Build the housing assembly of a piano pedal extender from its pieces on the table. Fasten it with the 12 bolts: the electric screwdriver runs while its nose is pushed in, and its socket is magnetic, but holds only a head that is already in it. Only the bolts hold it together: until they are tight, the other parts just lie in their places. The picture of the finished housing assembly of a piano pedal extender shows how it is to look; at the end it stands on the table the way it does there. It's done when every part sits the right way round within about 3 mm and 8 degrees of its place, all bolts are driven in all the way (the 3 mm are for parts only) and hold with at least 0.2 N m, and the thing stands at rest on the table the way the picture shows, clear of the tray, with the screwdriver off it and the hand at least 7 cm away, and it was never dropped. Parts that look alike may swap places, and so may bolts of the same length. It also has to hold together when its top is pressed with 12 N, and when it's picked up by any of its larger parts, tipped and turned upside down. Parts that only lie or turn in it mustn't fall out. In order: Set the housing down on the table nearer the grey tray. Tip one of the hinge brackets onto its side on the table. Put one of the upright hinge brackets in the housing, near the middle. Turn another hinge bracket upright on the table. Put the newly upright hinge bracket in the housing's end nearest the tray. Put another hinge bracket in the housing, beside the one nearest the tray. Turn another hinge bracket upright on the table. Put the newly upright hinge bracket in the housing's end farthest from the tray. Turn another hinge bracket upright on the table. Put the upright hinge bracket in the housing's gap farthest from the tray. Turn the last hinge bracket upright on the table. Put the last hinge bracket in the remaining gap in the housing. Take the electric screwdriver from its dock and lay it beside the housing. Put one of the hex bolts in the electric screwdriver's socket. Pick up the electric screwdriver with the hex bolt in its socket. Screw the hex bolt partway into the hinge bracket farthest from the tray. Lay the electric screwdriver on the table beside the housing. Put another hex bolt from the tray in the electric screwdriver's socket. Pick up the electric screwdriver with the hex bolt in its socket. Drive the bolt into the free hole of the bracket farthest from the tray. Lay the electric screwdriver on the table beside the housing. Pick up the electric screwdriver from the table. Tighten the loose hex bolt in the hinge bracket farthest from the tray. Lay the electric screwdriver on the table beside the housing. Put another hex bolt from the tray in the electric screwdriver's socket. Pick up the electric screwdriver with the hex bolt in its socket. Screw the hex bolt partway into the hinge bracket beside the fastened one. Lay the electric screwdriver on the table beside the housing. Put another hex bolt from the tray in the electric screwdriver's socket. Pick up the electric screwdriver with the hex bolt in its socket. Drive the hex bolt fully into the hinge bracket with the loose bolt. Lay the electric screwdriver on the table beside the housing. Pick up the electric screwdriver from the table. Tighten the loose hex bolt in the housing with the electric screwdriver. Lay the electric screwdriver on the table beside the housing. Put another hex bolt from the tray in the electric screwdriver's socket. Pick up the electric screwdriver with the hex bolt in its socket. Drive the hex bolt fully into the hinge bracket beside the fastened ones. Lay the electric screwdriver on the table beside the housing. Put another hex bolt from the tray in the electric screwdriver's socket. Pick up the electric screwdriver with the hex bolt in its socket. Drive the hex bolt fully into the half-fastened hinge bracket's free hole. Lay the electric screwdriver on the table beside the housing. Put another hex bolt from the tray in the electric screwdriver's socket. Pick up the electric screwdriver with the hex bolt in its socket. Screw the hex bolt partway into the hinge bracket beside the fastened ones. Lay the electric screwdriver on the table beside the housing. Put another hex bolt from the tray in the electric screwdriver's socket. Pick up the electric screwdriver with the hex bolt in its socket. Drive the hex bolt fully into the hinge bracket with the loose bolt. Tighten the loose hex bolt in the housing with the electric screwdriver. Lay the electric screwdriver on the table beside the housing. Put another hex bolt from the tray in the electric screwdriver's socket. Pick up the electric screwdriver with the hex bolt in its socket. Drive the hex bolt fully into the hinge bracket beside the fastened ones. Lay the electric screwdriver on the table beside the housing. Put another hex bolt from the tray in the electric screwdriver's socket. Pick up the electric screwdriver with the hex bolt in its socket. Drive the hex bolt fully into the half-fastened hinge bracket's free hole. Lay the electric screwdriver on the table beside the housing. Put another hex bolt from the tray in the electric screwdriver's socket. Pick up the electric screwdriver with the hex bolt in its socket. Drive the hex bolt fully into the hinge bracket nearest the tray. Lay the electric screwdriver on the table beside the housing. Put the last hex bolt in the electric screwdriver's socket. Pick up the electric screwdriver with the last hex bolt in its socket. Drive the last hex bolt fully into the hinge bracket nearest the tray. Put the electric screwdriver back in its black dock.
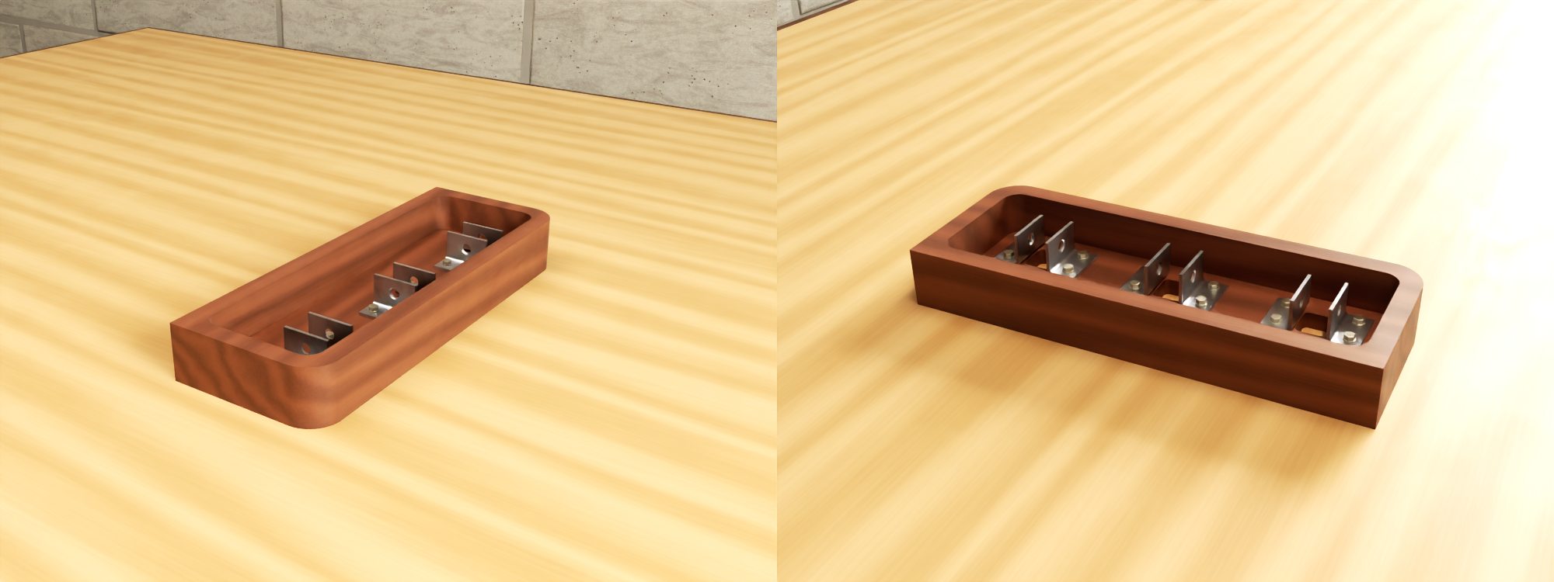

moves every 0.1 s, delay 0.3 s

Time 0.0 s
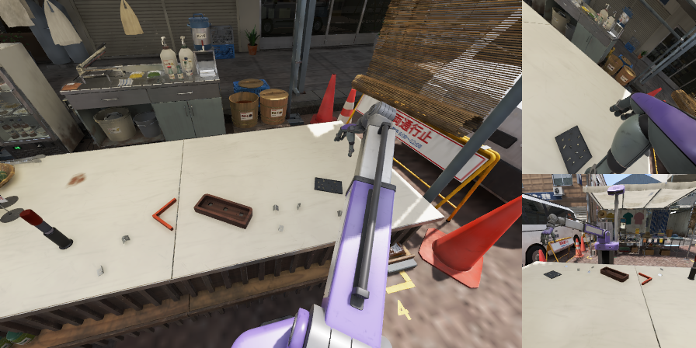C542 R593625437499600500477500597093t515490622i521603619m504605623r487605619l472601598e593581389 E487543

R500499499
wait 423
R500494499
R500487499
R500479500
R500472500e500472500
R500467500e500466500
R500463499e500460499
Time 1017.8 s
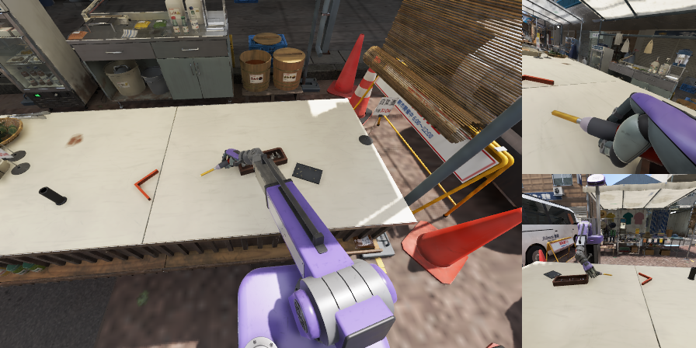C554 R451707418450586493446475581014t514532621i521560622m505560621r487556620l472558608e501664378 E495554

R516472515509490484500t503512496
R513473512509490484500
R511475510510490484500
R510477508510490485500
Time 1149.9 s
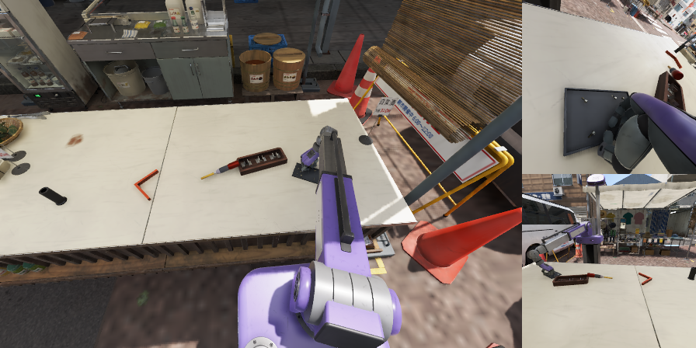C554 R565724420518598508412520457000t518536604i519559604m506536587r491532578l482532571e573662407 E495554

R501502500496500510500t500504498i501496498m500499497r500499496l501500498
R502502500495501512500t500506497i501494497m500498496l502499496
R502501500495501511500i501496498m500498496r500499496
R501501500496500507500t501505498i501496498m500498496r500499496l502499496
Rt501504499m500498496r500499496l501499496
Ri500497498m500499496r500499496l501499496
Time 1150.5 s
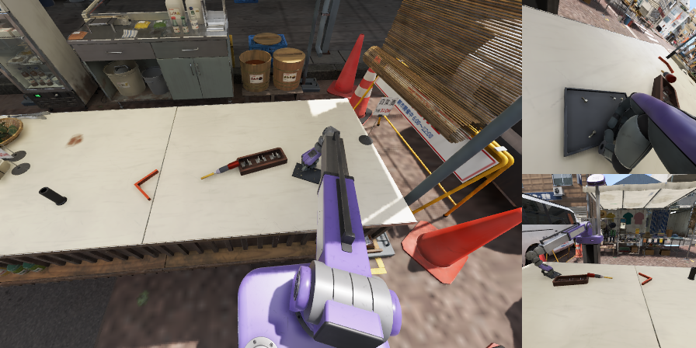C554 R565725420509600504410510457000t518539602i520556602m507535584r492531576l482532568e578665409 E495554

R500501499t500504499i500496498m500499496r500499496l501499496
Rt500504499m500499496r500499496l501500497
Rm500499496r500499496l501500497
Ri501496498m500499496r500499496
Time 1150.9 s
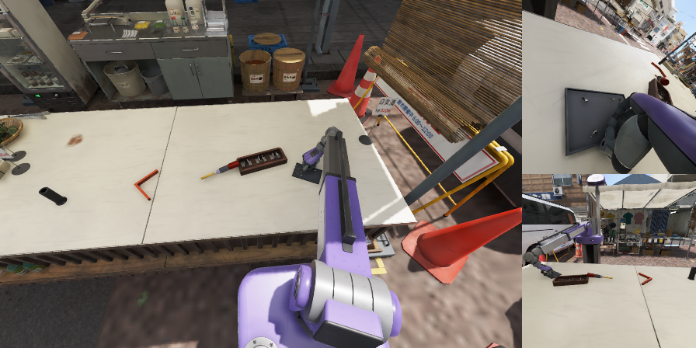C554 R565725420503600501410503457000t518542601i520554602m507533580r492530572l483530563e580667411 E495554

Rt500504498m500499496r500499496l500500498
Rm500500497r500500496l500501499
Rm500500497l500501499
Rt500503499i500497499m500500499r500500499
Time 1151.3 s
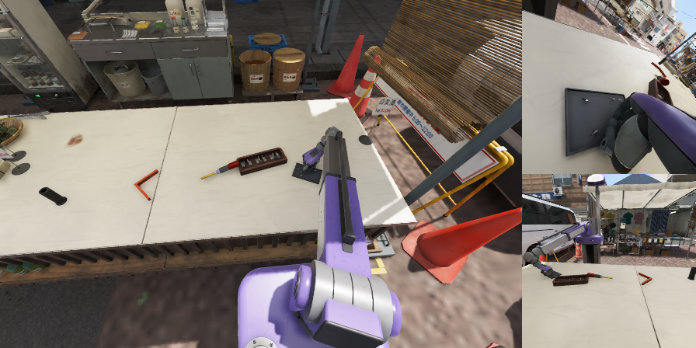C554 R565725420503600501410503457000t518542602i520553602m507532575r492529568l484530559e580667411 E495554

R500500500t500501500i500499500m500500501r500500501l500499501
R500499500t500499500i500501500m500500502l500499501
R500498500r500500501
Rt500498501i500502500
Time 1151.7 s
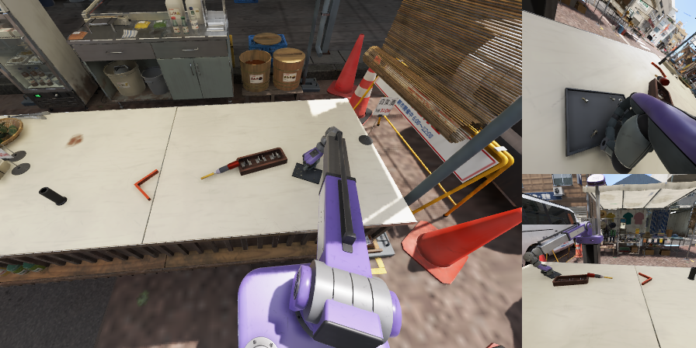C554 R565725420503600501410503457000t518542602i520553602m507532571r492529566l483531557e580667411 E495554

Rt500498500
Rt500495501i499505502m500502506r500500503l500500504
R501500499t500495501m500502508
Rt500498501i499502501m500502508r500500503l500501507
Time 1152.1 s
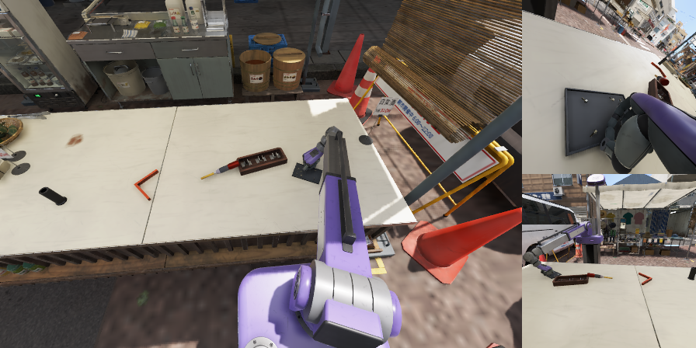C554 R565725420503600501410503457000t518541602i520554602m507532573r492528567l483530558e580666411 E495554

Rt500499502r500501503
R500501500t500501502i500498500m499503506r499503508l499503509
Rt500503502i501496500r499503506
Ri501496499
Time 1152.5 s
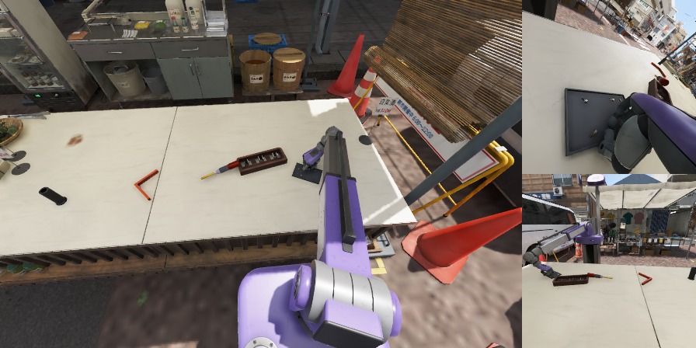C554 R565725420503600501410503457000t518538602i519559604m507533580r492528570l483530562e580666411 E495554

Ri500496499m500501502
Rt499501501i500497499
R500502499t499501501
Rt499501501
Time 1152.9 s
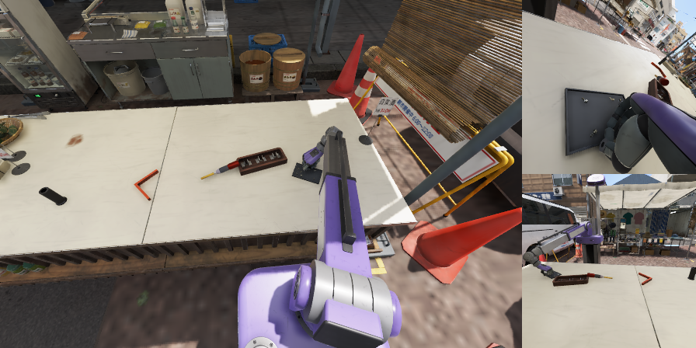C554 R565724420503600501410503457000t518541603i520555603m506536586r491532578l482532570e580666411 E495554

Rt499502501
R500502500
R500502500500500501500t500499499i501497498m500500499r500499499l501500500
Rt500501498i501495497m500499496r500499496l501499497
Rm500498496l501499496
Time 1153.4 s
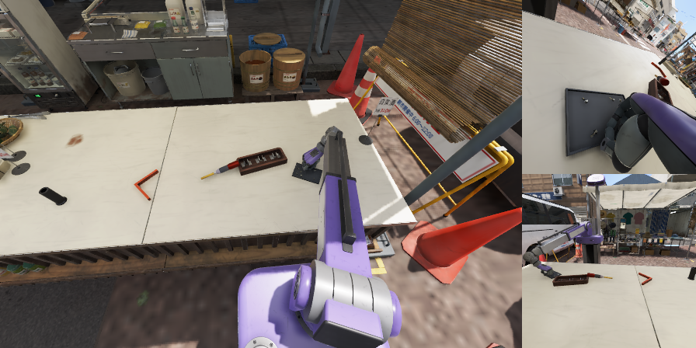C554 R565725420503600501410503457000t518542604i519554603m506536587r491532578l482532570e580666411 E495554

Rm500498496r500499496l501499496
Rt500503499i501495497m500498496r500499496l502499496
Ri501496497l501500497
Rt500501500i500498499m500500499r500500499l501500500
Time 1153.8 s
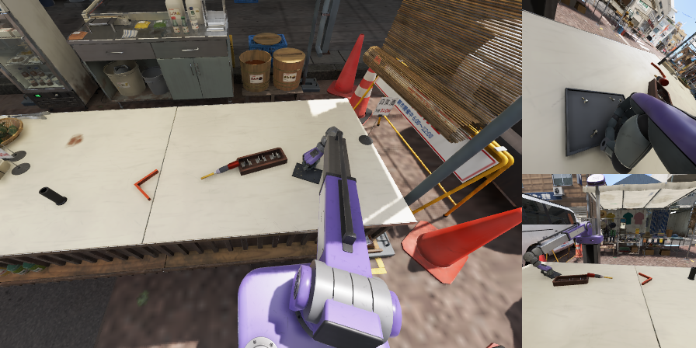C554 R565725420502600501410503457000t518542602i520553603m506535584r491531576l482531568e581667411 E495554

R501500500t500499500i500501500m500501502r500501502l499500502
R501499500m500501503
R501498500t500498500l499501502
Rt500498501i500501500
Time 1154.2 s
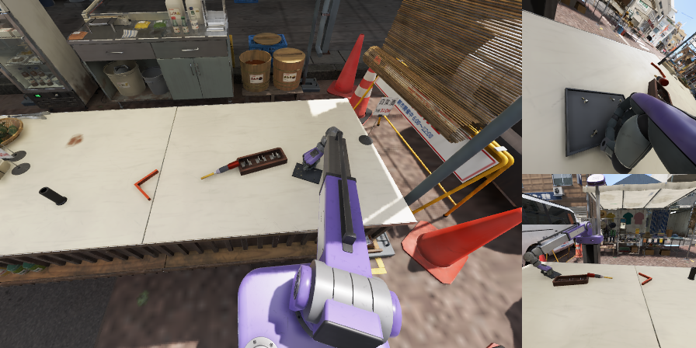C554 R565725420502600501410503457000t518542602i520553603m506534580r492530573l483531564e581667411 E495554

Rt500497501i499503501
Rt500495501i499506502m500501502r500500501l500500502
R500501500t500498501i500502501r500500502
Rt500497501i500502500l501500502
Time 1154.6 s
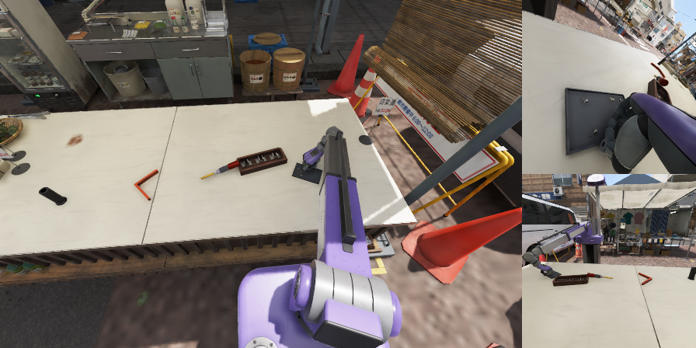C554 R565724420502600501410502457000t518541602i520554603m506534583r492531575l482531567e581666411 E495554

Rt500499502i500499499m500501502r500500502l501501503
Rt499502502i500496499m500501502
Rt499503502l500501502
Ri500496499
R500502499t500502501
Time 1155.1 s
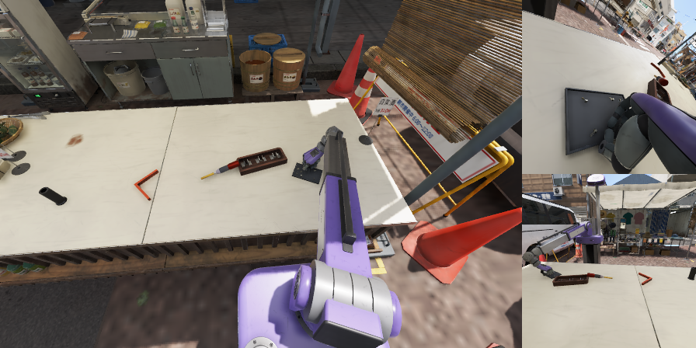C554 R565724420502600501410502457000t518538602i519558604m506536585r492531577l482531569e581666411 E495554

hold
Rt500501501i500498499
R500502500t500502501
hold
